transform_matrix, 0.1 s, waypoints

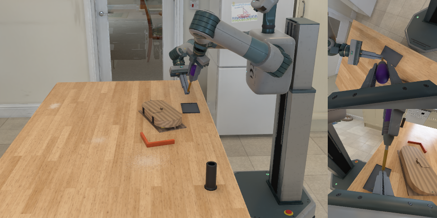R 445 -139 853, -18 72 -67, 97 25 1, 2. L 424 -63 968, 13 -48 -87, -57 68 -46, 34. Base. Camera 646 1947 1562, -3 -93 -36, -100 4 -1
right matrix: -0.175 0.967 -0.185 0.445 0.647 0.254 0.719 -0.139 0.742 0.006 -0.671 0.853; gripper: 0.002
left matrix: -0.811 -0.571 0.129 0.424 -0.555 0.679 -0.481 -0.063 0.187 -0.462 -0.867 0.968; gripper: 0.034
base: 0.000 0.000 0.000

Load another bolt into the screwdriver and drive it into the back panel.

right matrix: -0.175 0.967 -0.185 0.445 0.647 0.254 0.719 -0.139 0.742 0.006 -0.670 0.853; gripper: 0.003
left matrix: -0.811 -0.571 0.131 0.424 -0.555 0.677 -0.484 -0.064 0.188 -0.465 -0.865 0.966; gripper: 0.024
